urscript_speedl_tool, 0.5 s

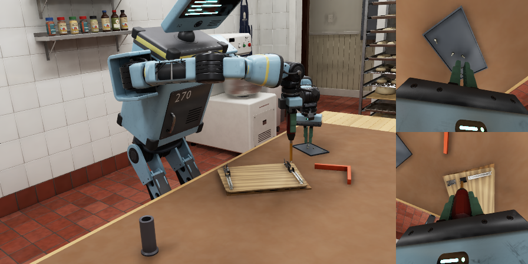R 323 404 1337, 1 100 1, 5 1 -100, 30. L 468 554 1621, 0 100 0, -92 0 39, 8. Base. Camera 1352, -2 29 96, 100 6 0

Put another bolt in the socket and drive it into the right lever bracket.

speedl(in_tool([0.000, 0.000, 0.000, 0.00, 0.00, 0.00]), a=5) # right
rq_move(254) # right
speedl(in_tool([0.004, -0.031, -0.006, 0.00, 0.00, 0.36]), a=5) # left
rq_move(234) # left
set_base([0.000, 0.000, 0.000])
